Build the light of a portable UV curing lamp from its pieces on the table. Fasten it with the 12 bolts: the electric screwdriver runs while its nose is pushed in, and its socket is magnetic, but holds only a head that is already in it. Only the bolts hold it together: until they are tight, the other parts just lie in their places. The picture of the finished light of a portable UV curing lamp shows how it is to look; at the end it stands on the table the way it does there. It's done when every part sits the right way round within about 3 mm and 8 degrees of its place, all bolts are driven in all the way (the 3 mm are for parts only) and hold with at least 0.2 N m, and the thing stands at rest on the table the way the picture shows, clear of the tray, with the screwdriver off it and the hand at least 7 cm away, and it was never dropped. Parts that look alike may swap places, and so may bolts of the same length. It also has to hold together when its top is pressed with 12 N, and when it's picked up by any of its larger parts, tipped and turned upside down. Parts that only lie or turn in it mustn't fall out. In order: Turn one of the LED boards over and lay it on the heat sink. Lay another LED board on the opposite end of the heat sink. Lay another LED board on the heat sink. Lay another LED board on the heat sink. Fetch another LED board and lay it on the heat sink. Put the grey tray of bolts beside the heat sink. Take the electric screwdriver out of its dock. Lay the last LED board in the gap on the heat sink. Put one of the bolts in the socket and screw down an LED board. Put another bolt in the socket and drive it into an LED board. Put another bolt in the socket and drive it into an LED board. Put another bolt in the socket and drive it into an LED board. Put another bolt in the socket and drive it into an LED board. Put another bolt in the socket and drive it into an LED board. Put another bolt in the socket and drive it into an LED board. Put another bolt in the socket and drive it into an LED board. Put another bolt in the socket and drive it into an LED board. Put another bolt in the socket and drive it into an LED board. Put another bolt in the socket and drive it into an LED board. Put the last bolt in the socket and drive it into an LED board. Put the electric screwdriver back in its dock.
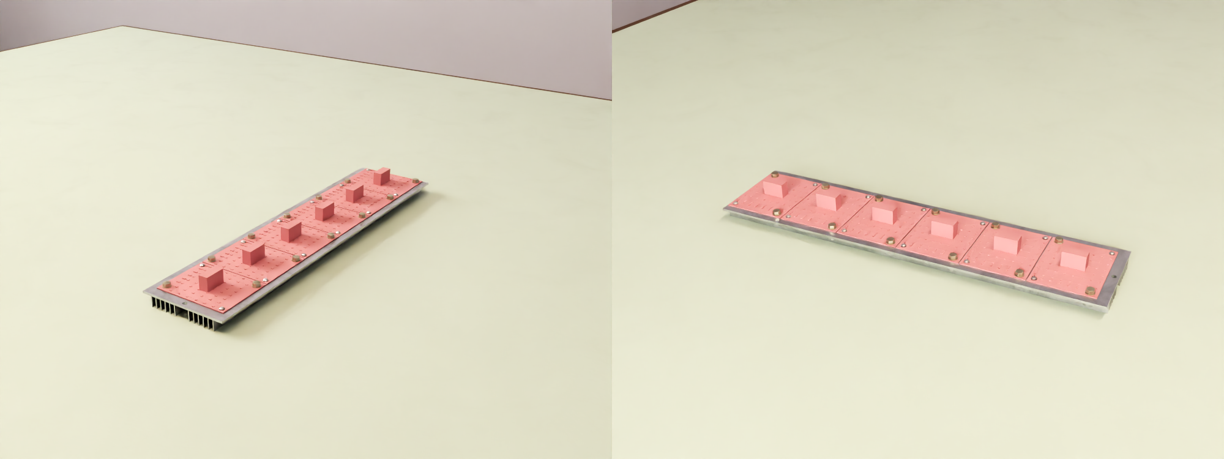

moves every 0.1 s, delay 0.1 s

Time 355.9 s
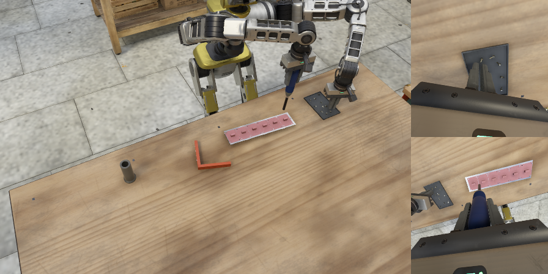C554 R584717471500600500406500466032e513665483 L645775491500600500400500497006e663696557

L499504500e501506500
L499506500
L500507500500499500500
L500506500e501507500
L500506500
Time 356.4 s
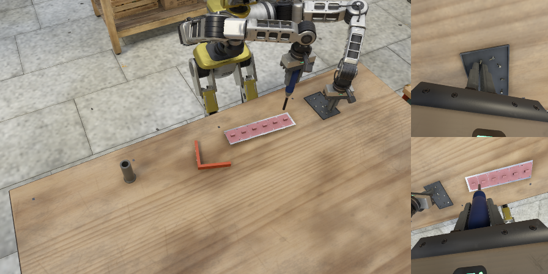C554 R584717471500600500406500466032e513665483 L645777491500600500400500497006e663698557

L500505500
L500503500
hold
hold
L500501500500500500494
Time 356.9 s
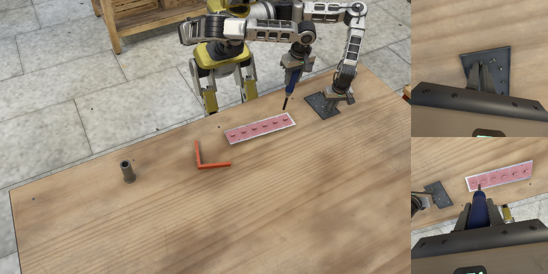C554 R584717471500600500406500466032e513665483 L645779491500600500400500496006e663700557

hold
hold
hold
hold
hold
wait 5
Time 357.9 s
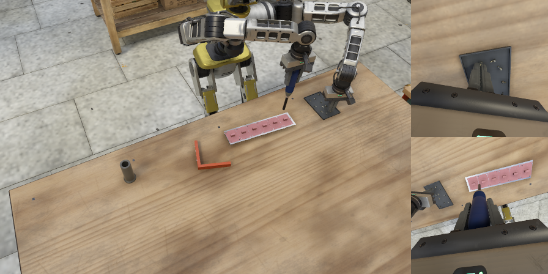C554 R584717471500600500406500466032e513665483 L645779491500600500400500496001e663700556

L500499501
L500496501
L498490500500502500500
L496486499499505500500
L490483497496510500500
L483481494493518501500
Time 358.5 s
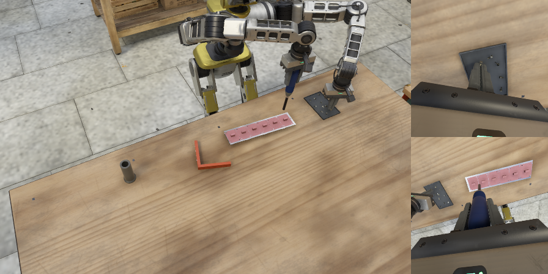C554 R584717471500600500406500466032e513665483 L644775491500600499400500502001e664699558

L476483491491526502500
L471487489488533503500
L467489488487537505500
L465490488488539508500
L465490488488538511500e500504499
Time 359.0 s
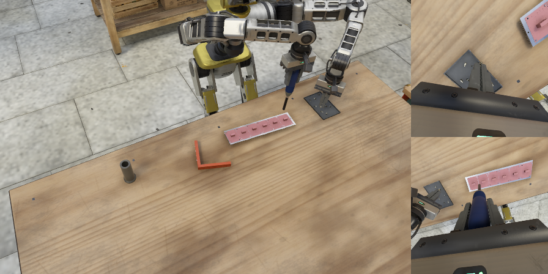C554 R584717471500600500406500466032e513665483 L629767486488598482417500555001e664699560

L465491488487535514500
L465492488485530519500
L465494487485524524500
L467496487485518530500
L467497488485514535500
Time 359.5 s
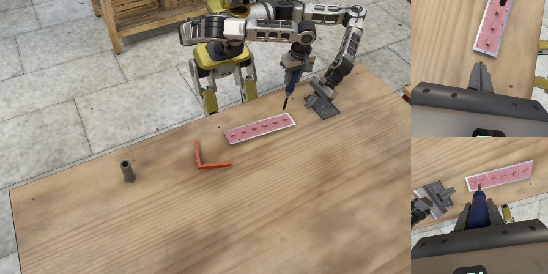C554 R584717471500600500406500466032e513666483 L610762479444580476459499591001e664705559

L469497488485511538500
L469496488486509539500
L471496488489508536500e487542479
L473496490492508532500
L477496493494506524500
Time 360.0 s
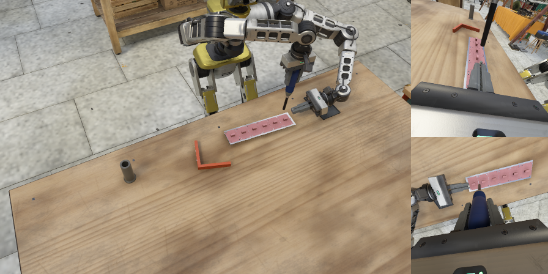C554 R584717471500600500406500466032e513666483 L593760473404521479478499598001e661725553

L481498495496503515500
L487498497498502508500
L492500499
hold
L499500500
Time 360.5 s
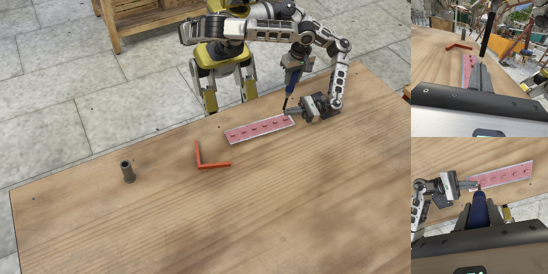C554 R584717471500600500406500466032e513666483 L586760471401499483483500599001e655736547

hold
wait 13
L498499499500500500509
L494498499
L492498499
L494498498500500500509
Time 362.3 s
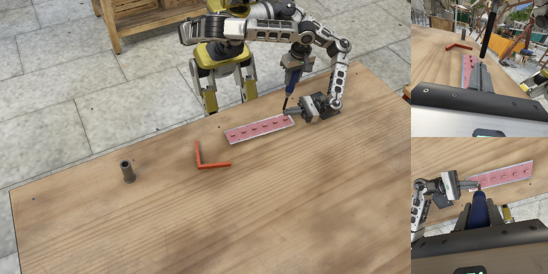C554 R584717471500600500406500466032e513666483 L585759471401500483483500599002e655736546

L496497498
L498495499
L499495500
L500495500500500500509
L500496499
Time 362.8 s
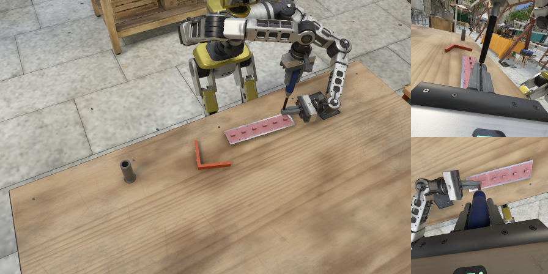C554 R584716471500600500406500466032e513665483 L583758470401500483483500599002e655736546

L500496499
L501496500
L502495500
L502495500500500501509
L501495500
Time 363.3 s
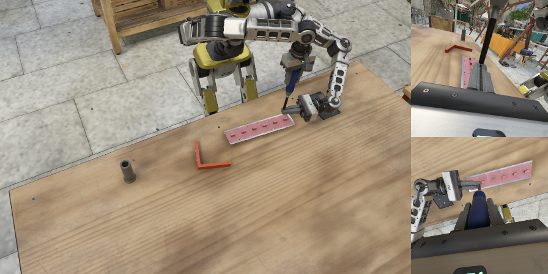C554 R584716471500600500406500466032e513665483 L583756470401500483483500599003e655735546

L501495500
hold
L500497500
hold
L499499500
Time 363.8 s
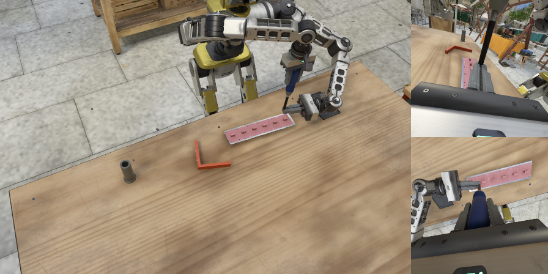C554 R584716471500600500406500466032e513665483 L584755470401500484484500599003e656734546

L499500500
L499501500
L500501500
L500501500
hold
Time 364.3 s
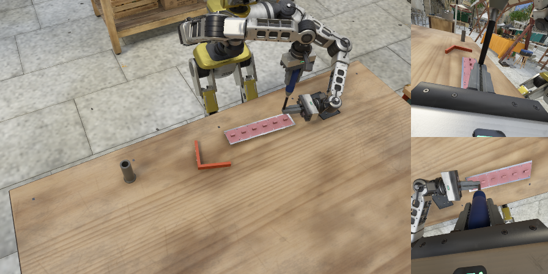C554 R584716470500600500406500466032e513665483 L583756470401500483483500599003e655735546

hold
hold
hold
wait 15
L500499500500500500514
L500499500500500500509
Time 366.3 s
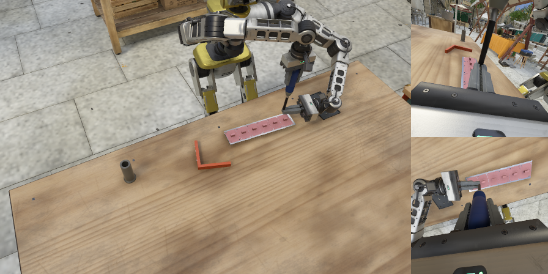C554 R584716471500600500406500466032e513665483 L583756470401500483483500599008e655735546

hold
hold
L501502501
L503502501
L503503500
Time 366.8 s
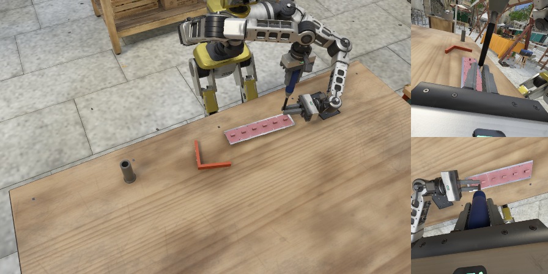C554 R584717471500600500406500466032e513665483 L584756470401500484484500599012e655735546

L501505499500499498500
R498500499 L499505499500499497500
R494501497
R487503493
R479506489
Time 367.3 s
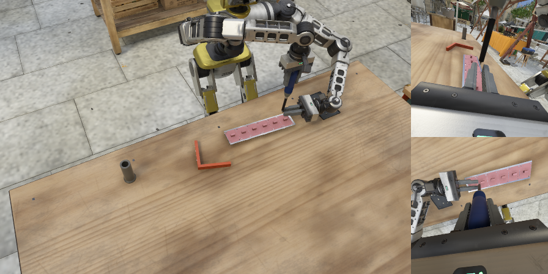C554 R582717470500600500406500466032e512666482 L584758470402502483483500598012e656735546

R472508486 L494502498501500497500e500495496
R466509484 L481506494502499492500
R463510482 L468509491502498488500
R462511481 L460510489503498486500
R463511480 L456510487503497484500e491482472
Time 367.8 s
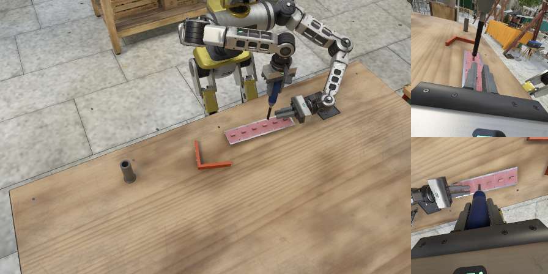C554 R565723461500600500406500466032e497666477 L574761467403516481481500598012e655732543

R462512481e467505495 L456510487503497484500
R463512482 L458510488504497484500
R465510484 L459509487504497484500
R469511486 L462510488504497485497
R475513489 L468511489503498488500
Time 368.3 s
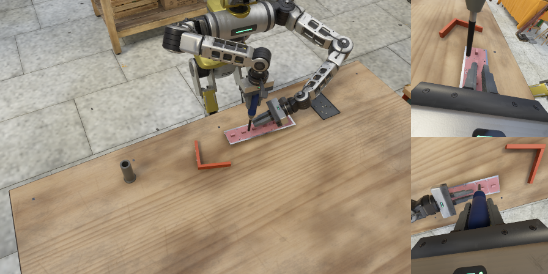C554 R546729452500600500406500466032e479670475 L551766460413544479476500597012e646720525

R483513492 L478512492502499491492
R491511496 L488512496501499495500
R496508498 L496510498
R499506499 L499507500
R500503500 L500503500
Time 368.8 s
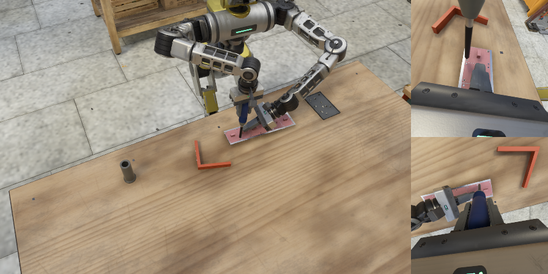C554 R539736449500600500406500466032e471674474 L542772458419554478474500597000e636713515

hold
R500499500
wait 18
R500500500
R499501500
hold
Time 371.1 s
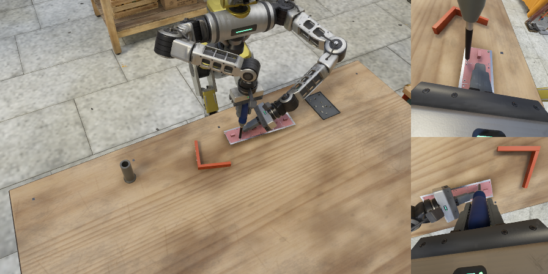C554 R539737449500600500406500466032e471674474 L542772457419554478474500597000e636714515

R499501500
R500501500
R500502500
R500502499
hold
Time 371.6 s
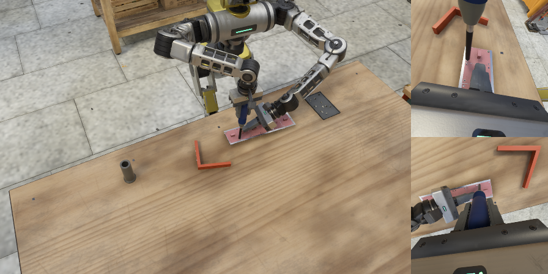C554 R539738449500600500406500466032e471675473 L542772457419554478474500597000e636714515

hold
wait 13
R500500500
R500501500
R500503501
R500504500
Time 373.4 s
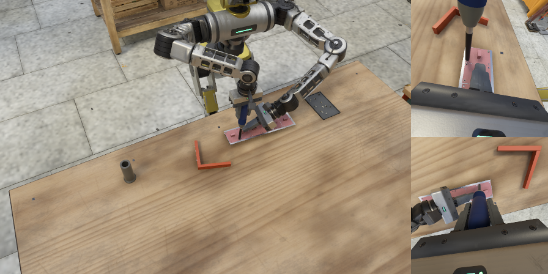C554 R539738449500600500406500466032e471675473 L542772457419554478474500597000e636714515

R500504500
hold
hold
hold
R499504500
hold
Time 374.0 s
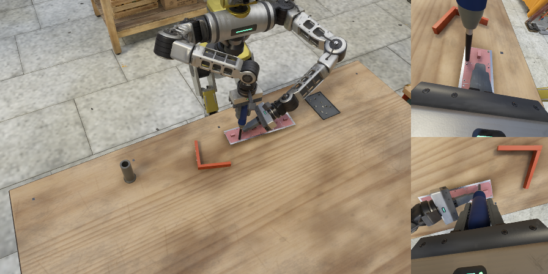C554 R539739449500600500406500466032e471675473 L542772458419554478474500597000e636714515

hold
R500504500
hold
hold
hold
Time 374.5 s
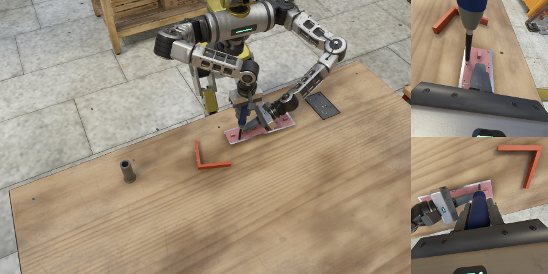C554 R539739449500600500406500466032e471675473 L542772458419554478474500597000e636714515

hold
R500504500
hold
hold
R500504500
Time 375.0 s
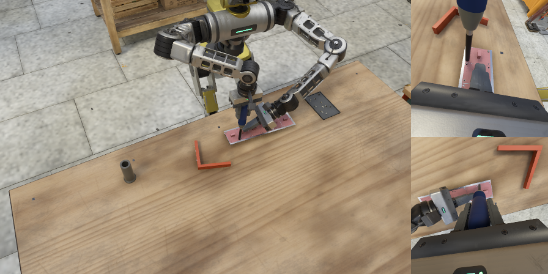C554 R539739449500600500406500466032e471675473 L542772458419554478474500597000e636714515

hold
hold
R499504500
hold
R500504499
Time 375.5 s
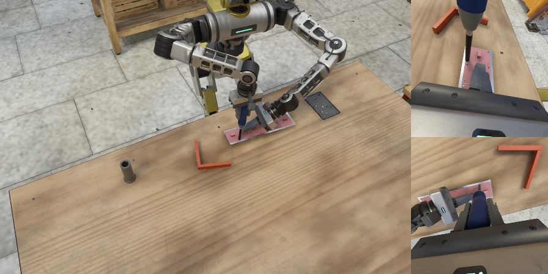C554 R539739449500600500406500466032e471675473 L542772458419554478474500597000e636714515

hold
R500504500
hold
hold
R500504499
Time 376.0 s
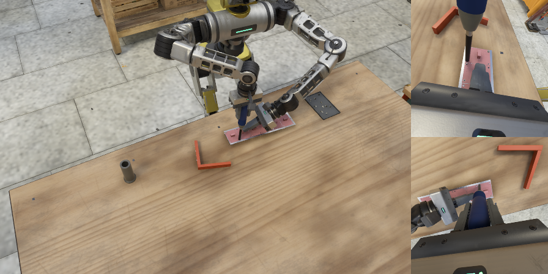C554 R539740449500600500406500466032e471675473 L542772458419554478474500597000e636714515

hold
R500505500
hold
R499504500
hold
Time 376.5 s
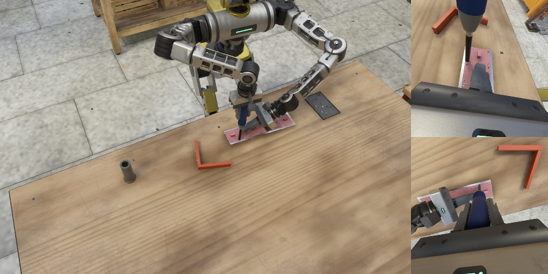C554 R539740449500600500406500466032e471675473 L542772458419554478474500597000e636714515

hold
hold
hold
hold
hold
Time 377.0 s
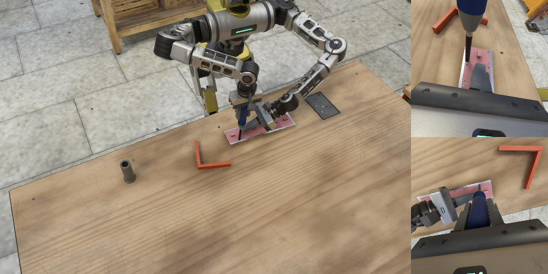C554 R539740449500600500406500466032e471676473 L542772458419554478474500597000e636714515

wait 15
R499502500
R499499500
R500495500
R500490500
R500483500e501491505
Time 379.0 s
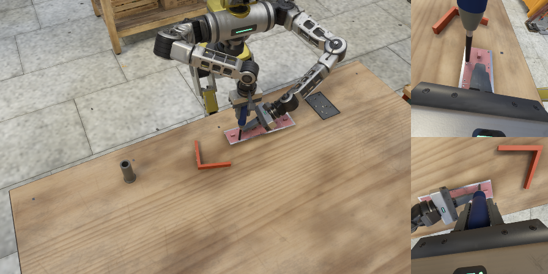C554 R538739449500600500406500466032e471675473 L542772457419554478474500597000e636714515

R500481500 L501501502
R500484500 L501498502
R500487500 L500494501
R500490500 L499489500
R500494500 L500489500
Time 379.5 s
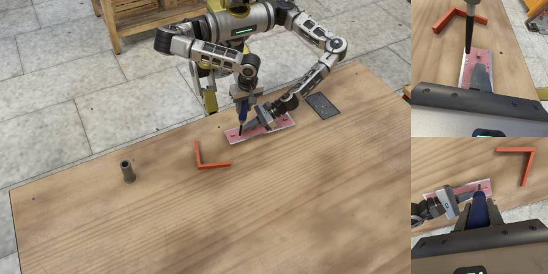C554 R538731449500600500406500466032e471672475 L543771458419554478474500597000e636713515

R501497500 L500491500
L500494501
L500497501
hold
hold
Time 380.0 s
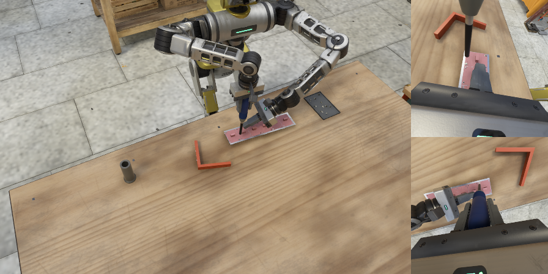C554 R539730449500600500406500466032e471671475 L543767458419554478474500597000e636710515

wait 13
L501500500
L505499501501500498500
L512499503502499495500
L522497506503498491500
L531496509504497487514e502456508
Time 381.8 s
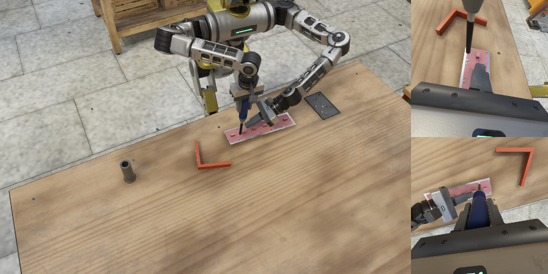C554 R539730449500600500406500466032e471672475 L546767459422559479473499596000e637707516

R504497503 L538494512505497483507
R510495505 L544494514506497480500
R519493508 L548494515507496480500
R527491512 L549495515508496480504
R534489516 L550495514508496480500e497471515
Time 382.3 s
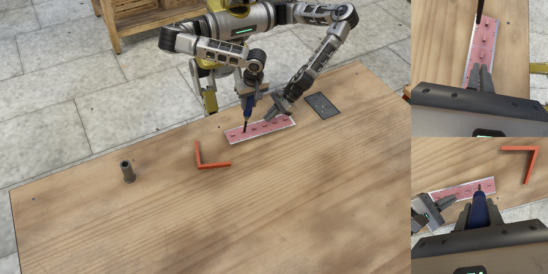C554 R544728452500600500406500466032e475671475 L569763465446582481467500594004e637681522

R539488520 L549496514508496480500e504483515
R541487521 L550499515508495482500e511493515
R541487521 L551501515507494484500e516501516
R542488520 L551503516506492487500e522509519
R542490520 L550506517505490490500e526515522
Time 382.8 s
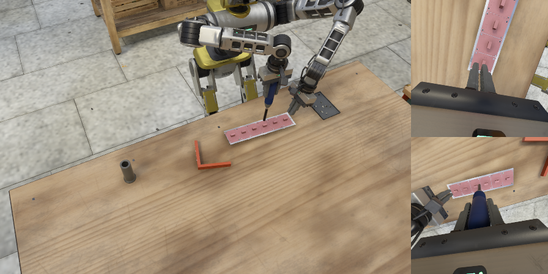C554 R566722462500600500406500466032e493666477 L596762473477597489458500591006e641673531

R537490518 L549509517505489492500e527520523
R531490515 L548511516504489493500e527524523
R523492511 L548511515504488494500e525527524
R515495507 L548511515504488494500e521528524
R507498503 L546512514505489494500e517527521
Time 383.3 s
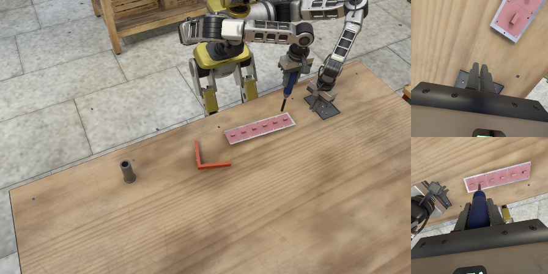C554 R583717470500600500406500466032e511665482 L622767481492599494439500580006e655684544

L542512513504490495500e513523517
L533512511503492496500e509518513
L524511509503494497500
L514509505
L506507502
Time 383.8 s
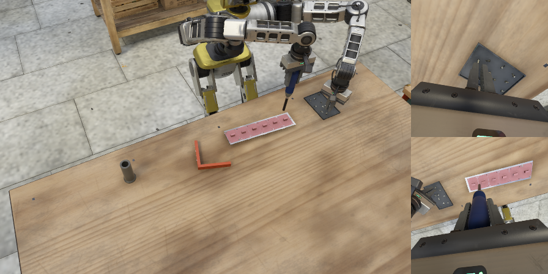C554 R584717470500600500406500466032e513666483 L641773487499600500428500569006e661696552

L502504501
hold
L500500500
hold
L500500500500499500500
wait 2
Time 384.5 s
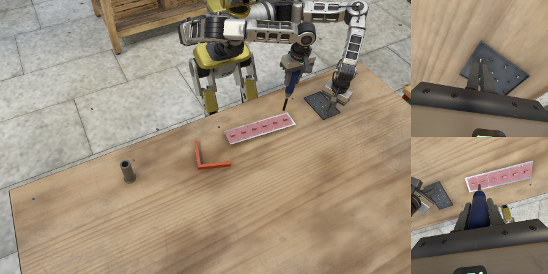C554 R584717470500600500406500466032e513666483 L642775487500600500428500569006e662696553

hold
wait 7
L500501500500496500500
L500503501500492500500
L500505501
L500505501500498500500
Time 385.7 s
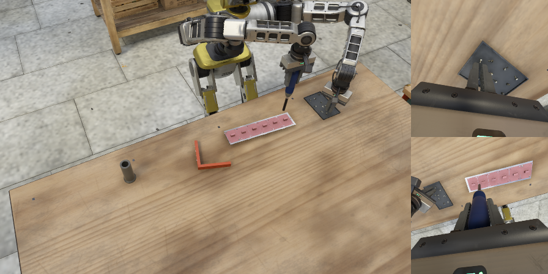C554 R584717470500600500406500466032e513666483 L642776487499600500423500564006e662697552

L500506500
L499506500
L499506500
L499505500
L500503500
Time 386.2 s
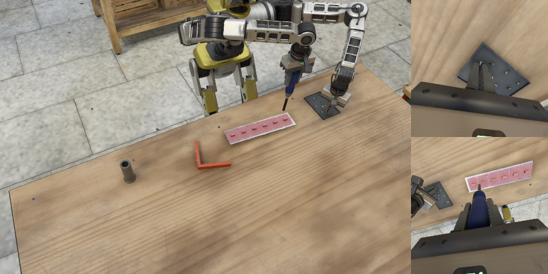C554 R584717470500600500406500466032e513666483 L641779487499600500422500563006e662698552

hold
L500501500500500500494
hold
hold
hold
hold
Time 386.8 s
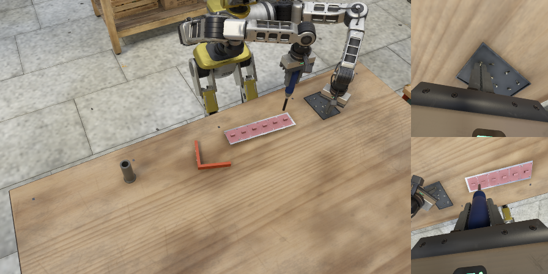C554 R584717470500600500406500466032e513666483 L641779487500600500422500563001e662698552

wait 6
L500500500
L500497500
L498491500499501501500
L495485499498503501500
L489482496496507503500
L481481493494512506500
